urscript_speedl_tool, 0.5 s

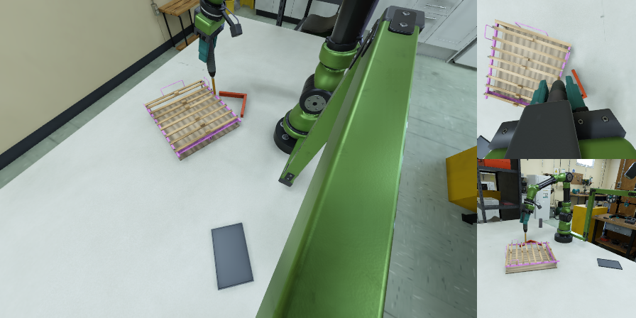R -110 311 580, -30 94 14, 43 1 90, 35. Camera 528, 0 88 47, 100 0 0

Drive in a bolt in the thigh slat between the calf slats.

speedl(in_tool([0.003, 0.000, -0.010, 0.00, 0.00, 0.00]), a=5)
rq_move(255)
